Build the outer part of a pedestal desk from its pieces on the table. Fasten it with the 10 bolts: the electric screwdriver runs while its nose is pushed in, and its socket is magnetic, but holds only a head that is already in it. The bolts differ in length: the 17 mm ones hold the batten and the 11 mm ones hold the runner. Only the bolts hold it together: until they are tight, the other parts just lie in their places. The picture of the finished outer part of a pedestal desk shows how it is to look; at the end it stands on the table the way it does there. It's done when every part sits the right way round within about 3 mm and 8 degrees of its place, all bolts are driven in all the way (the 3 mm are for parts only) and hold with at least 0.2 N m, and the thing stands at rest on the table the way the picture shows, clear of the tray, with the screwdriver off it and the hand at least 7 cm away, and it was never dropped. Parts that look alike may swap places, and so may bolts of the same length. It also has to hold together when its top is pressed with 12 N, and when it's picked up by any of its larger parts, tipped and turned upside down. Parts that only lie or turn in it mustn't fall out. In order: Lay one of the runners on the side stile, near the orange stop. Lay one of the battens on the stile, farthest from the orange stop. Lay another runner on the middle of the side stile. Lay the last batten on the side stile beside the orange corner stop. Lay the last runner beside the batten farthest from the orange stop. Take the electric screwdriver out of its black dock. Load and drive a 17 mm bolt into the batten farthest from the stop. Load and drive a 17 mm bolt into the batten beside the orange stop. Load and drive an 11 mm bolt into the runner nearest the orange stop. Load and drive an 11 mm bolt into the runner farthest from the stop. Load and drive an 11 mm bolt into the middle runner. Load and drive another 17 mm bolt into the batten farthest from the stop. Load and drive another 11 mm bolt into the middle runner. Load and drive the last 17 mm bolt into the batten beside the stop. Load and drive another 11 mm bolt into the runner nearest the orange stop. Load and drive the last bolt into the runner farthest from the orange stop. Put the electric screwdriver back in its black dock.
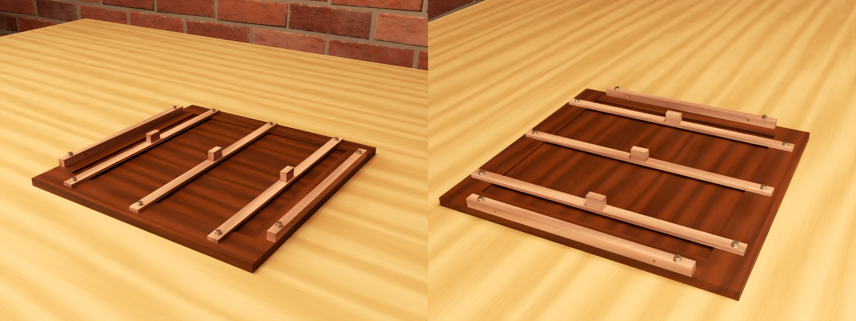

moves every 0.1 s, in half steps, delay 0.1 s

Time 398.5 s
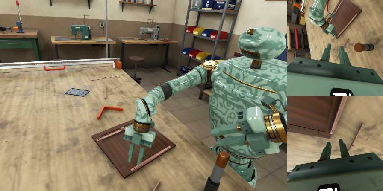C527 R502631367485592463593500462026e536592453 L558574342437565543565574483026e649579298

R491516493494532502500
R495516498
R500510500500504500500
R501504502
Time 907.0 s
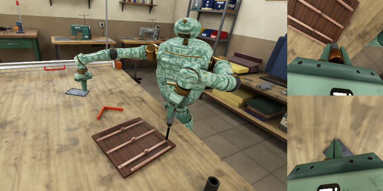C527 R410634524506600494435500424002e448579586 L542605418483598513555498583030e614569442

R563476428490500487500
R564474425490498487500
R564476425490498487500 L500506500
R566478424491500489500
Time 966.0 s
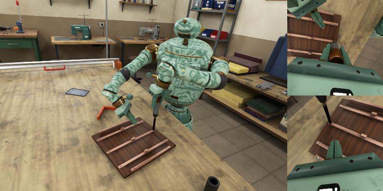C527 R504637439567573483478498402002e478598519 L526605437489598518580498559030e600569447

R514528487501502497500
R507522495
R502514499
R498508501
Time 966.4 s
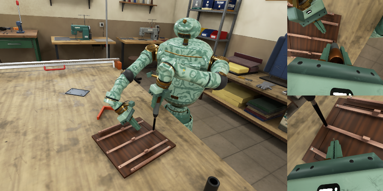C527 R508643436569571483475501403002e483599516 L526605437489598518580498559030e600569447

L500506500
hold
hold
hold
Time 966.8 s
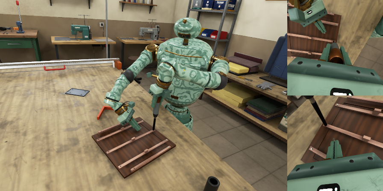C527 R508643436569571483475500403002e483599516 L526605437489598518580498559030e600570447

hold
hold
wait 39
L500500500
L500494500
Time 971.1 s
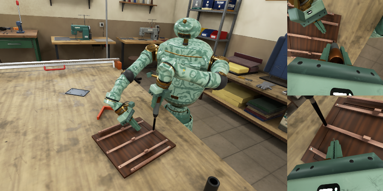C527 R508643436569571483475500403002e483599516 L526605437489598518580498559030e600569447

L500486500
L498478501
L498470501
R499502503 L499470503500498500500
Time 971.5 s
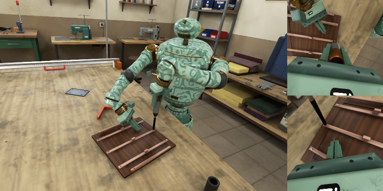C527 R508643436569571483475500403002e483599516 L526603437489598518581498559030e600568447

R499492503 L489466505507488501500
R498480505500502500500 L474456511516474502500
R487460516499510494500 L456446514523462503500
R475448534499520487500 L444444517527454506500
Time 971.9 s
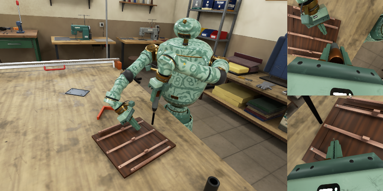C527 R507641436568571482474500403002e482599517 L523595438487597523574495567030e597563448

R463450555497526482500 L436448518525452509500
R457458568497530477500 L434452517524452511500
R457466568498530475500 L440460517523458512500
R462474559499526477500 L450470515518466512500
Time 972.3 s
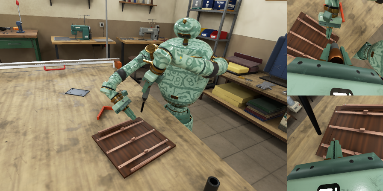C527 R500631446571562468457503410002e467604535 L509584442471589534548482586030e588556454

R470484547500520480500e480520571 L460484513513474510500
R475488539499514483500 L467496514507482506500
R482492525500510489500 L479506511503490503500
R488494514499506494500 L492508508
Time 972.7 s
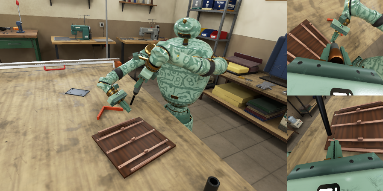C527 R493627457573551455444510418002e462608552 L500581444459584536531476592030e585556457

R496496506 L500506504501500502500
hold
hold
hold
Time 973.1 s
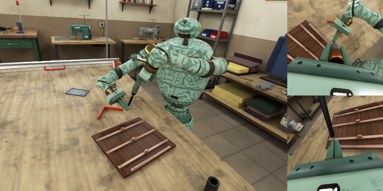C527 R491626458574549453442511420002e461609555 L498582445458583536530475592030e585558456

hold
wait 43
L504504500
L508510499
L510512498
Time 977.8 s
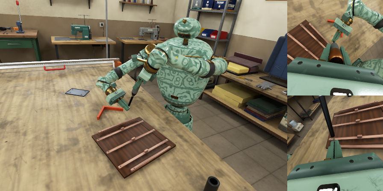C527 R491627458574549453442511420002e461609555 L499583445458583536530476592030e586558456

L508508499
L506506499
L505504502
L500504500
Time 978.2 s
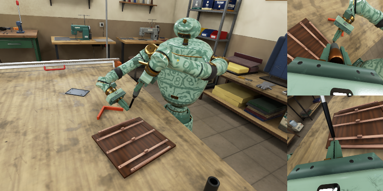C527 R491627458574549453442511420002e461609555 L500586445458583536530475592030e588560454

L497504497
L500500504
L504496509
R501496502 L501494502
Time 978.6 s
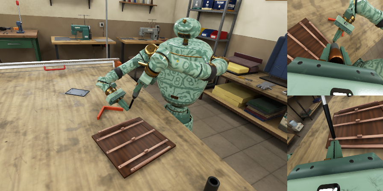C527 R491627458574549454442511420002e461609555 L500587445458583536530476592030e588561454

L495496493
L497496499
L505496507
L503496501
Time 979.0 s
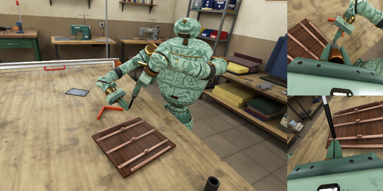C527 R491626458574549453442511420002e461609555 L499586445458583536530475592030e587560455

L496498495
L499498503
L507496510e515498489
L504496505
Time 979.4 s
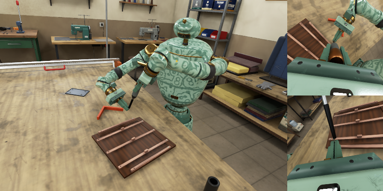C527 R491627459574549454442511420002e461609555 L499587445458583536530475592030e587560455

L497498497502496499500
L497498497508476492500
L503498501513452484500
L504500500515436479500
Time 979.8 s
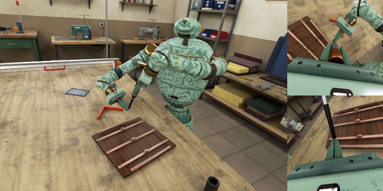C527 R491627459574549453442511420002e461609555 L499587444457584533516471594030e588560454

L502500499518428477500
L502502499520426476500e509472501
L504502498520424476500
L504500498520424474500
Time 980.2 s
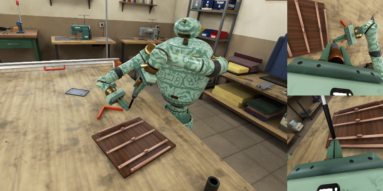C527 R491627459574550454442511420002e461608555 L499587444457588522460460583030e591555453

L502500499518432477500
R500496500 L498498501509470490500
L502498504497508503500
L502498504496516506500
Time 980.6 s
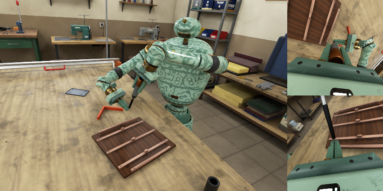C527 R491627459573549454442511420002e461608555 L499587443462591516431460560030e589551455

hold
hold
hold
hold
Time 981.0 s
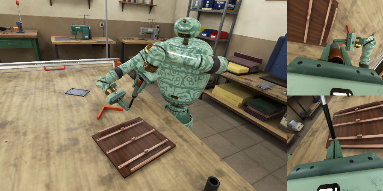C527 R491627459573550454442511420002e461608555 L499587444461590517435460564030e590551455

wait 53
L501500502496514506500
L498500501490538513500
L501498502486554519500
L501496508484558520500
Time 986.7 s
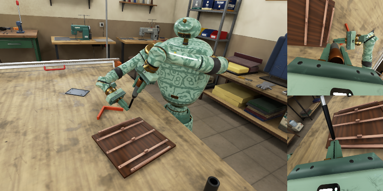C527 R491627458573549453442511420002e461608555 L499587444459589520446459573030e590553454

L503494507483558520500e506514493
L502496504484560520500
L501496502486560519500
L502496506484558520500
